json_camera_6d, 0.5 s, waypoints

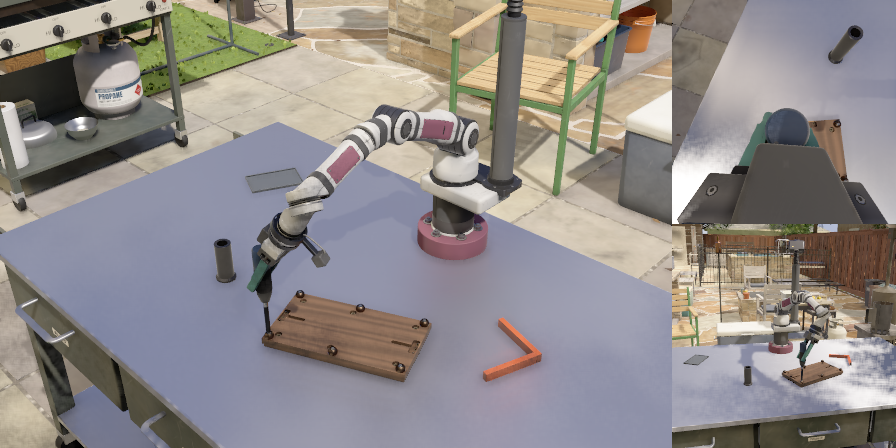R -151 110 1641, -39 61 68, 52 -46 71, 34. Camera 1114, -3 -85 -52
{"arm": {"position": [-0.151, 0.110, 1.641], "rotation": [-0.756, -0.639, 0.142, 0.525, -0.462, 0.715], "gripper": 0.034}}

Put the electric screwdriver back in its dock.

{"arm": {"position": [-0.151, 0.106, 1.639], "rotation": [-0.755, -0.640, 0.140, 0.525, -0.463, 0.714], "gripper": 0.000}}
